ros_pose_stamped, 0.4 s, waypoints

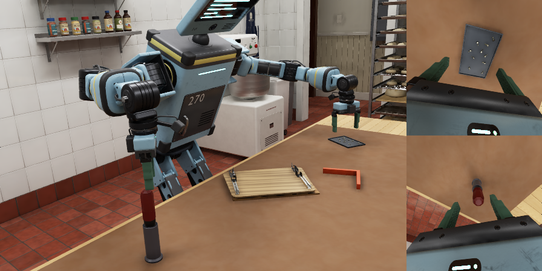R 476 -639 983, 0 1 -100, 72 -69 0, 70. L 524 507 835, 1 0 -100, 50 87 0, 109. Base. Camera 1176 -1209 1352, -64 71 -29, 75 65 -6
right_pose: {position: {x: 0.4757, y: -0.6393, z: 0.9827}, orientation: {x: -0.920, y: -0.392, z: -0.002, w: 0.003}}
right_gripper: {position: 0.0698}
left_pose: {position: {x: 0.5240, y: 0.5069, z: 0.8351}, orientation: {x: 0.259, y: 0.966, z: 0.002, w: 0.003}}
left_gripper: {position: 0.1094}
base: {forward: 0.0000, left: 0.0000, turn_left: 0.000}

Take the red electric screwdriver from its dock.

right_pose: {position: {x: 0.4737, y: -0.6568, z: 0.9869}, orientation: {x: -0.927, y: -0.374, z: -0.002, w: -0.001}}
left_pose: {position: {x: 0.5235, y: 0.5067, z: 0.8355}, orientation: {x: 0.252, y: 0.968, z: 0.002, w: 0.001}}
left_gripper: {position: 0.1100}
base: {forward: -0.0001, left: -0.0003, turn_left: 0.000}
